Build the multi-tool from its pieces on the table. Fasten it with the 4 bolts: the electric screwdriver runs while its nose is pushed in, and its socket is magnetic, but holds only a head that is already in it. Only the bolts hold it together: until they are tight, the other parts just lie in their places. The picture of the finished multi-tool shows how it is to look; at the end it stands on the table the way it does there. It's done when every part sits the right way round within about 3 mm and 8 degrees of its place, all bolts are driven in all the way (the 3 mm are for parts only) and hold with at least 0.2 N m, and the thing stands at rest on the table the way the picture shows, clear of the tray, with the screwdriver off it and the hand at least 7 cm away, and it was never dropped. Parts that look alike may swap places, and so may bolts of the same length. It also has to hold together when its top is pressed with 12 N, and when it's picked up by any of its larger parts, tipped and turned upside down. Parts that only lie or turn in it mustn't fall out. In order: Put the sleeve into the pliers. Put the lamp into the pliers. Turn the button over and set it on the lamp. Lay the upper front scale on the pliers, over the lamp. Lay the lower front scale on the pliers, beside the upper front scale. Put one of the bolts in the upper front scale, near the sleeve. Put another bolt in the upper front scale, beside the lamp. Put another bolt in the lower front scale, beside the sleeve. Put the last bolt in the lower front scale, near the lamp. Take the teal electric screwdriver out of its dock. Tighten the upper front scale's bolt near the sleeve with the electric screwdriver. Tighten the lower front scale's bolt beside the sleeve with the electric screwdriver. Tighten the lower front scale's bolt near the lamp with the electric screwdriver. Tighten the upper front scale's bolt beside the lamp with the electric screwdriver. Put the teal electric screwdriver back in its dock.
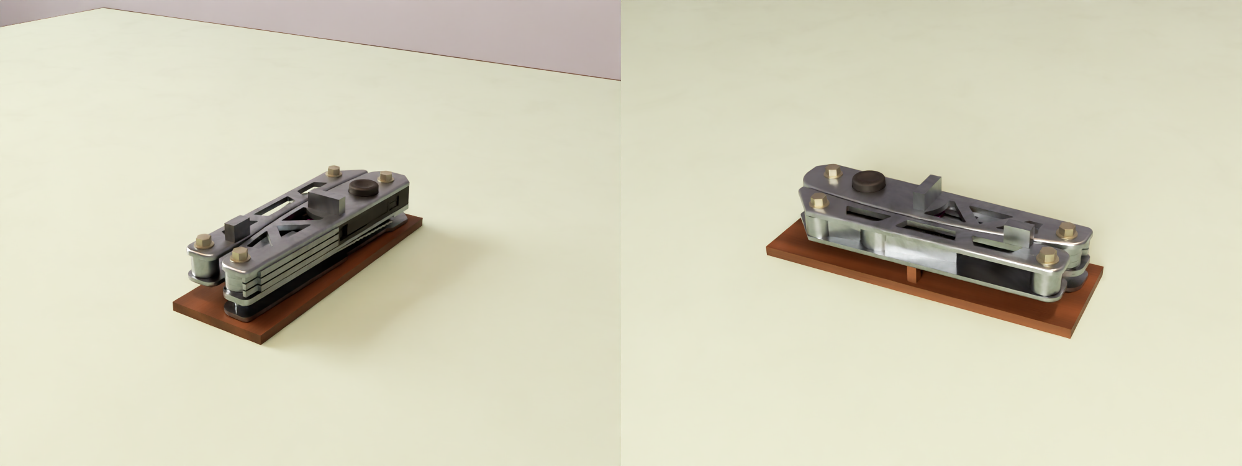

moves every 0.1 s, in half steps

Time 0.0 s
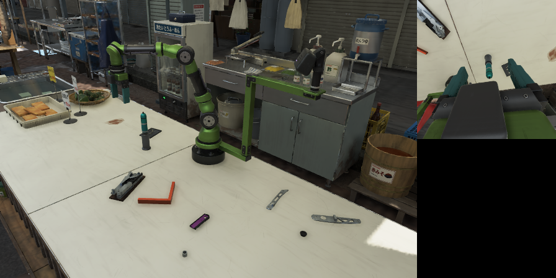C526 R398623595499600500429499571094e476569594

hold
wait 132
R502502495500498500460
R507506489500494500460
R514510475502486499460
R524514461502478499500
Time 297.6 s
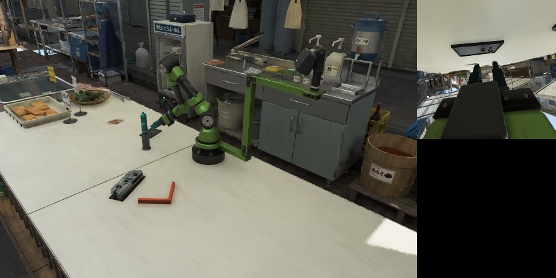C526 R422683654421558519477500403028e454582606

R501516504
hold
hold
hold
hold
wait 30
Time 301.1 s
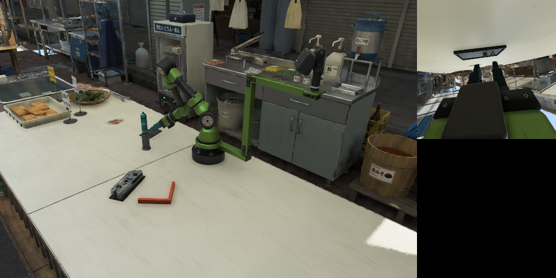C526 R422685654421557521474500403028e452584607

R498502501500502500488
R493506503
R486512503500502500500
R480516503500504500500
R477518502
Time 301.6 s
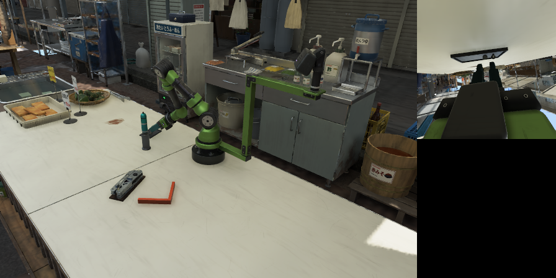C526 R418688655421557523472500404016e449587606

R482518503500502500500
R486514503
R490512502
R494510502
R499508503
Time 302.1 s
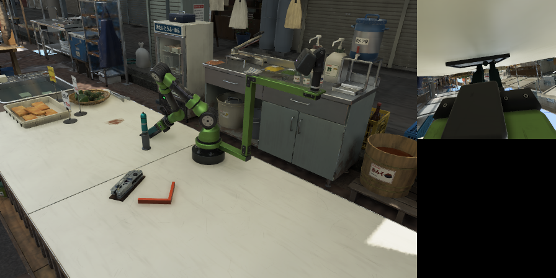C526 R415692656421557524471500404016e445591606

R498506501
hold
R500504500
R500504500502500499484
hold
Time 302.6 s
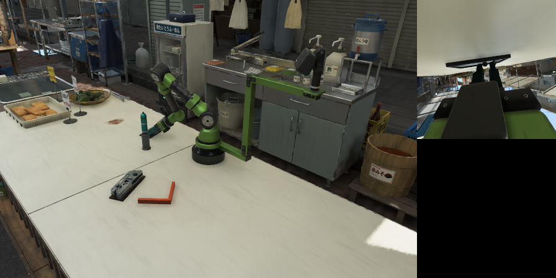C526 R415692656421557524471500404014e444592606

hold
hold
hold
hold
hold
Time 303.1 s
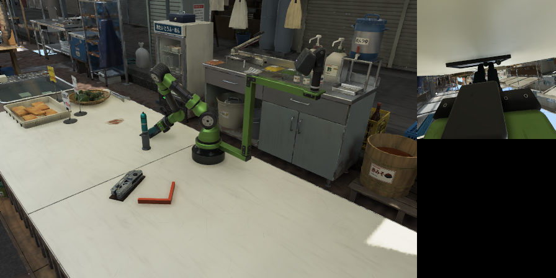C526 R415692656421557524471501404010e444592606

hold
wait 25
R500500500
R502494499
R500482500
R497472499
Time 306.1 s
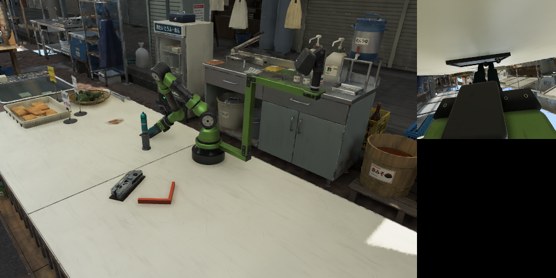C526 R415690656422557524471501404010e445590605

R499460498499500498500
R499448498499498498500
R499434496499496496500
R498424494497492493500
R502416493496490491500
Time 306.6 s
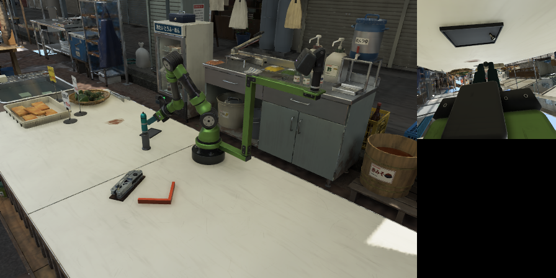C526 R415674655423560521474501403010e463575600

R505410492496488489500
R505412490496486489500
R499418492498488488500
R496424491498488488500
R496430491498488488500
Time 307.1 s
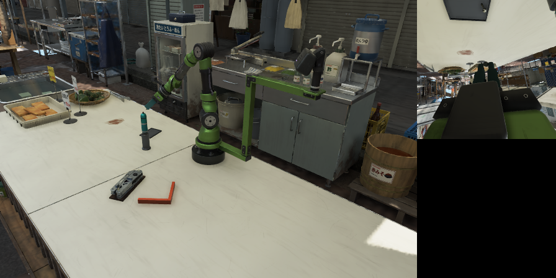C526 R415651652428569510486500401010e498565599

R498432488498488488500
R498438473498488488500
R496446456499488485500
R494460440499486485500
R494476423499486485500
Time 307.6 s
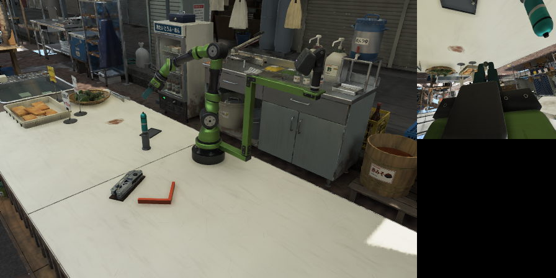C526 R414635643436577501498500400010e511565600

R495490412499486485500
R495498408501484485500
R496500405501484485500
R497500403499486485500
R496500403499486487500
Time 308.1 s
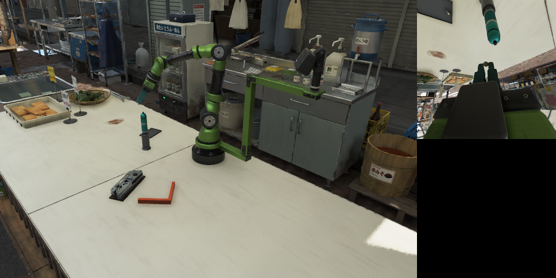C526 R413633617448585494512500401010e515566598

R494502404501484487500
R492506405501484487500
R491508407501486487500
R491508407503486486500
R492506405503486486500
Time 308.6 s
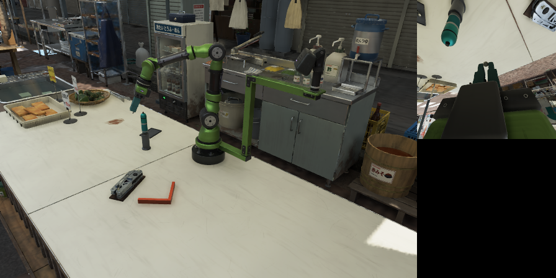C526 R411635590460591489526500403010e509565596

R494510404501486487500
R492516407502486489500
R491526409504484488500
R492536411503484486500
R493542413504486488500
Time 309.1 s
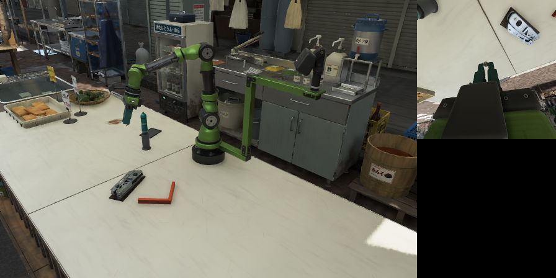C526 R409641564474596488539499408010e495565592

R493544415506486487500
R494546417506486487500
R495548419507486489500
R494550421507484489500
R492548422504484488500
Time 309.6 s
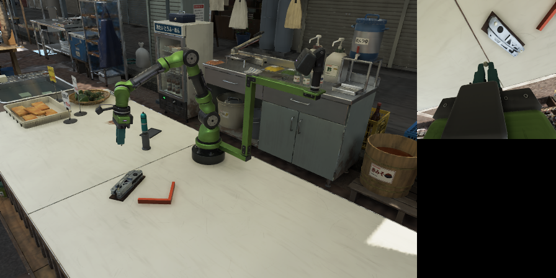C526 R407654541488599492552499414010e477570582

R489548421507486489500
R488550417507486489500
R490550416507486489500
R494550417507486491500
R495550425507486491500
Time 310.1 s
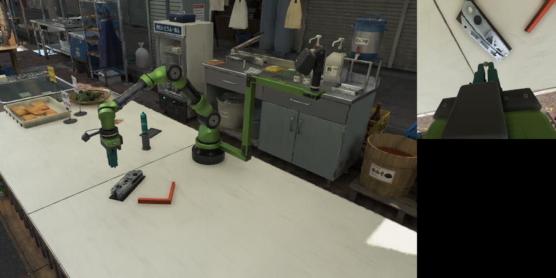C526 R405668518500600498563499422010e461583566

R493550441505488492500
R493546458504492494500
R498536471503496497500
R498524484
R498514494500498500500
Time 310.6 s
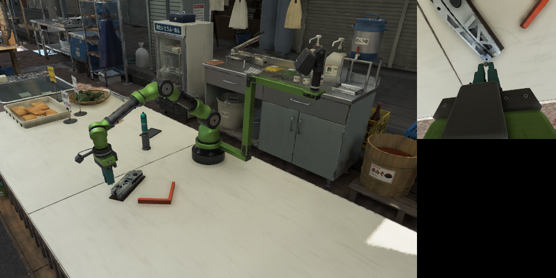C526 R404679507505600503568499426010e454595556

R498508501
hold
hold
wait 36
R500502500
R498506501
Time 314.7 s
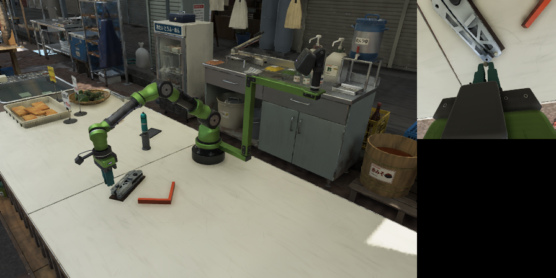C526 R404680507505600503568499427010e453595556

R498510501
R500510500
R502510499
R500510500
R500508500
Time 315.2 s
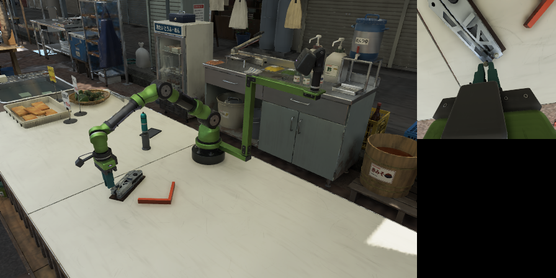C526 R404683507505600503568499427010e453596555

R500504500
R500502500
R501502502
R503502501
R503502501
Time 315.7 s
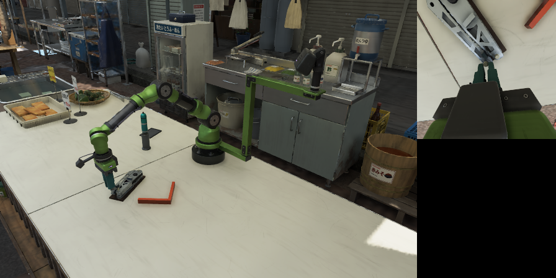C526 R404684507505600503568499427010e453596555

R503502503
R503502501
R499504498
R497504497501500497500
R497504497
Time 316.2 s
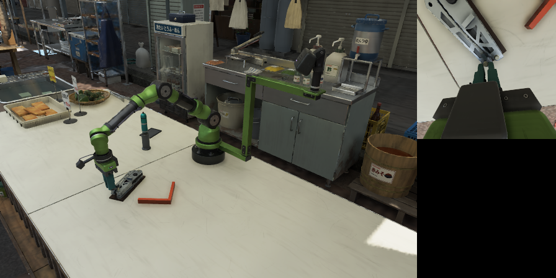C526 R404684507506600503568498427010e452597555

R497502499501500497500
R501504502503500497500
R501504502507500495500
R501506502510500492500
R500506500510500488500
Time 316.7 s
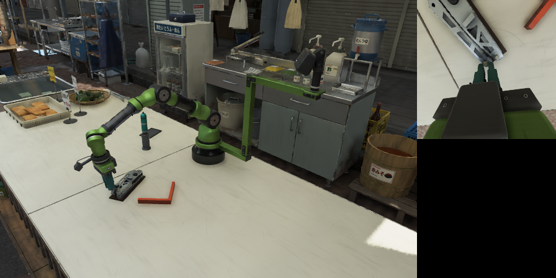C526 R404685507510599508568499427010e451601553

R498508501511500485500
R497508499510500488500
R497508499508500493500
R499504498505500496500
hold
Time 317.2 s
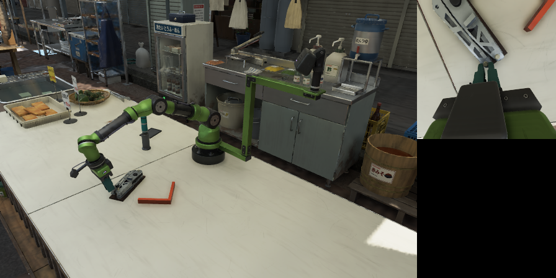C526 R404686507520597516568498427010e448611548

hold
hold
hold
R498500501500500500514
R498500501500500500509
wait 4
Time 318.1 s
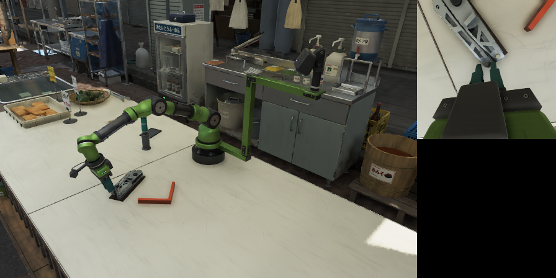C526 R403686507520597516568498427019e447611548

hold
hold
hold
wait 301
R503494501
R503488501
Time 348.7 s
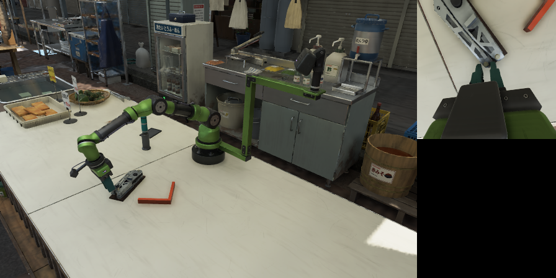C526 R404685507520597516568498427019e448610548

R502482499
R501474502500498500500
R499464513499494503500
R497456527495488504509
R500454545494480507500
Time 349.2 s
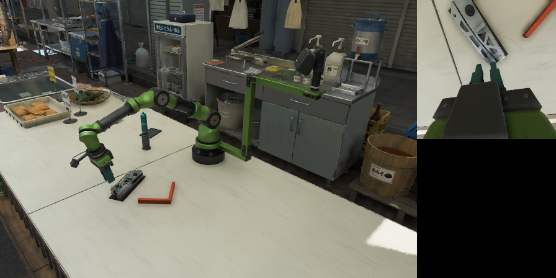C526 R403676511516597515573498432019e450603551

R501454559493474509500e524422557
R500458573491468510500
R498464580489462511500
R498466580486462509500
R497464576486464508500
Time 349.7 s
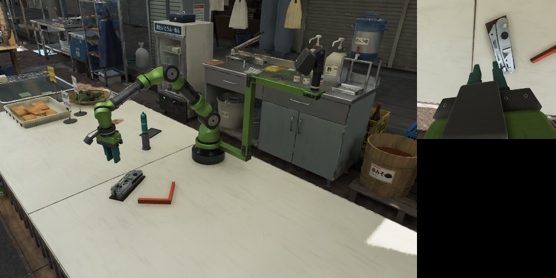C526 R403665532503600507591501459028e459582570

R498462580486464508500
R500462584486462508500
R499464588485460506500
R497464589484460504500
R496462587484460502500
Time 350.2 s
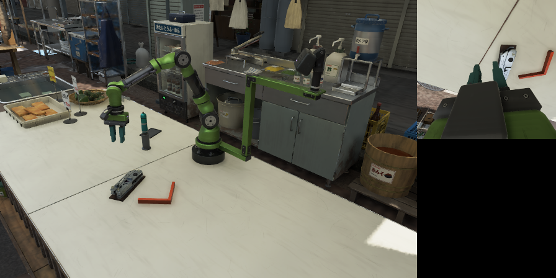C526 R402655556496600492600503495028e471571587

R496460585484460502500
R497460582483462500500
R500460579485462499500
R503462580484462497500
R505464581483460496500e494502517
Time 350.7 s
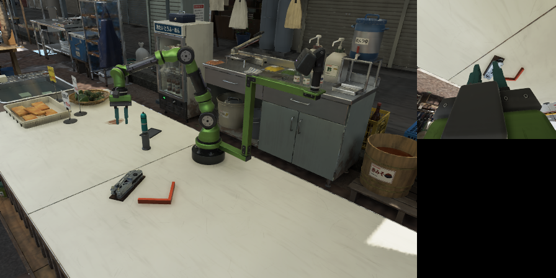C526 R402644579503597476595505530028e476569596

R505468586483460496500
R507472587483460496500e471512513
R508480589485460493500e460516509
R506486583486460492500e451524512
R505494586486462492500e442532517
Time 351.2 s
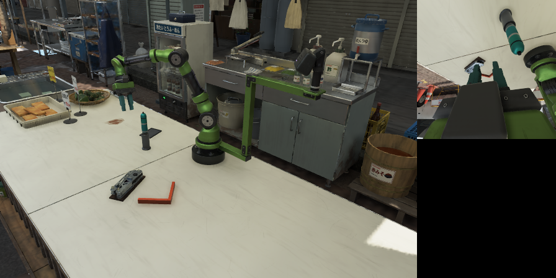C526 R404638603519592466578507562028e467573600

R504500590486460490500e436540522
R504504590487460488500e431548528
R507510587487460488500e435554533
R507524576489458487500e441558535
R506542566489458487500e444560534
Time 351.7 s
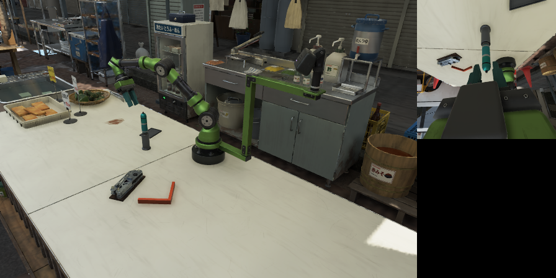C526 R405641627543584467550508586028e450586608

R505556552491460486500e451560523
R507566540492462486500e455558511
R506574538492462484500e455562506
R503582542494462483500
R502588544496460484500e458576503
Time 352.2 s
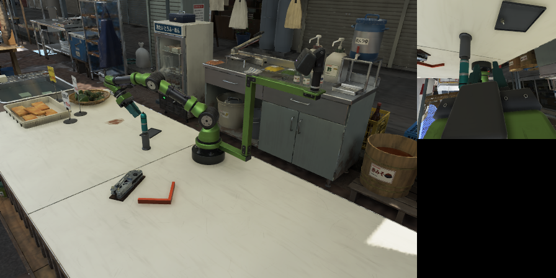C526 R406662639565574481517510598028e437604613

R504588544496460484500
R503580537497464486500e467572493
R501572532498470488500
R498558524501478491500
R501544519500486496500
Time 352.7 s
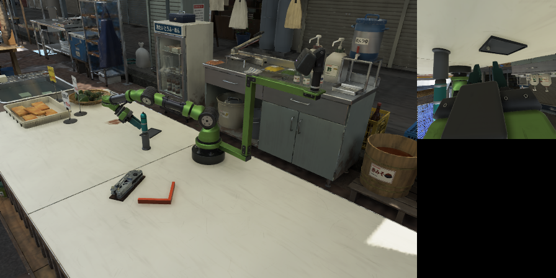C526 R407681648576565500490511599028e429623612

R500528511499492498500
R500516504
R499506503
hold
R500500500
hold
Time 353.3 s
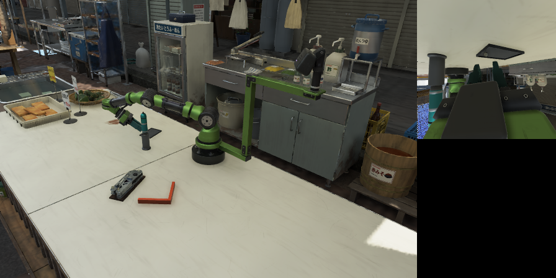C526 R407685649577564502488512599028e428626613

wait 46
R500500500502500499487
R506504500502498499500
R513508499500496500500
R520512501498494501500
R523518500500494500500
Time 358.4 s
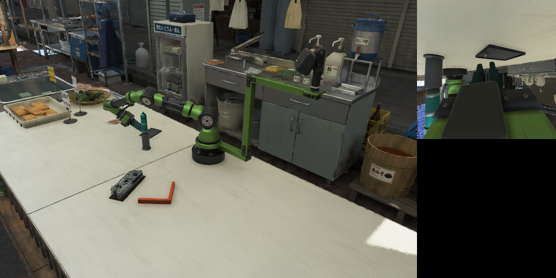C526 R410686650576564504485512598015e429622611

R522520500500496500500
R517518500500496500500
R513516501
R507514502
R503510501
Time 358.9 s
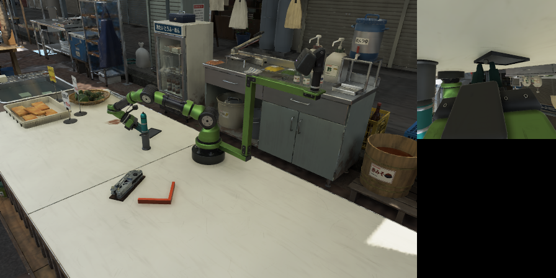C526 R414691650576564506482511598015e429620610

R502506499
hold
R501502502
R501500502500500500485
hold
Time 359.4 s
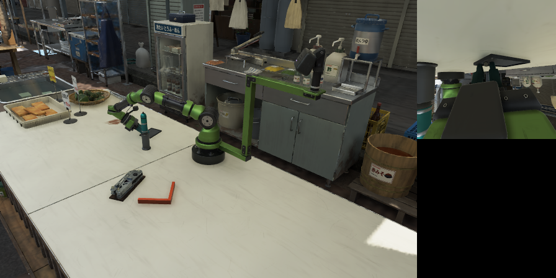C526 R414692650576564506483511598015e429620610

R500500500
hold
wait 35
R500500500
R500494500
R500488500
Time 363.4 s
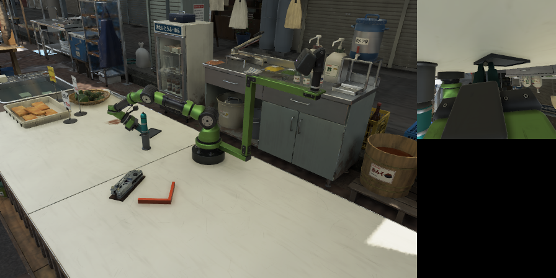C526 R414692650576564506483511598011e429620610

R500478500
R500470500
R499456498501498502500
R500444494499494503500
R498434488498488505500
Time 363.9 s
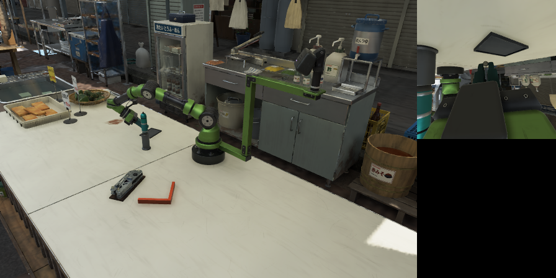C526 R414681649575565508480511597011e431612608

R497426486497482510500
R497420486496476512500
R496416484497474514500
R495414481495470515500
R496414478493468515500
